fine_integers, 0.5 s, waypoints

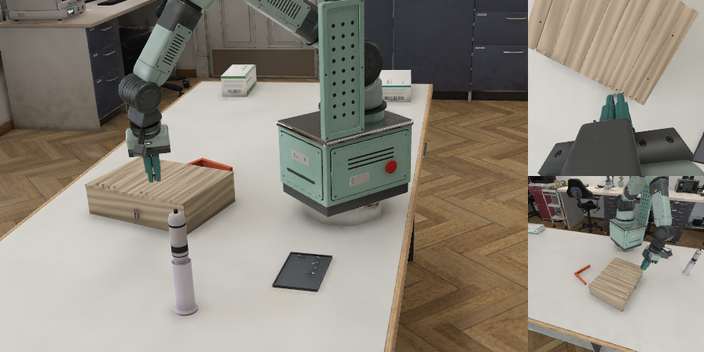R 168 429 149, 23 -13 -96, -40 -92 3, 6. Camera -1368 1002 772, 81 -46 -37, -51 -86 -5
16795,42877,14902,29720,-6082,3870,617

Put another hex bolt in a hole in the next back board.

18149,43643,12636,29249,-6569,4723,17
